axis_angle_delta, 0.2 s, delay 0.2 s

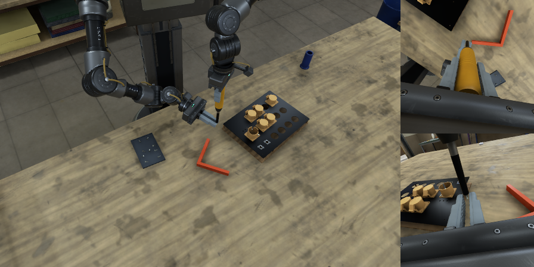R 544 63 104, 75 64 -18, 65 -76 0, 9. L 551 69 265, 0 0 -100, 71 -71 0, 30. Base. Camera 1242 -256 1047, -56 21 -80, 31 95 3

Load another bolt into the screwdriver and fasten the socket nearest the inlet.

right position: 0.0 0.0 0.0; gripper: 1.0
left position: -0.1 0.0 1.5; gripper: 0.0
base: 0.0 0.0 0.0
